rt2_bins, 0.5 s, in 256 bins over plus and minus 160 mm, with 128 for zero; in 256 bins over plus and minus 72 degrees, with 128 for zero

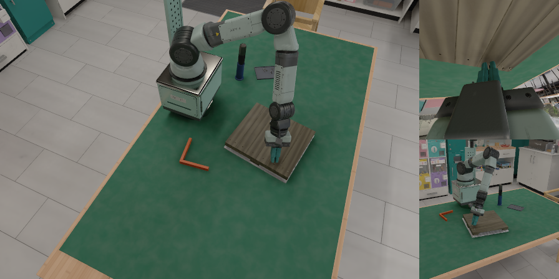R 466 -182 68, 17 -39 -90, 92 39 0, 6. Camera 463 -848 1108, -23 51 -83, 91 41 0

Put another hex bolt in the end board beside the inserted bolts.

0 129 127 126 128 128 128 255
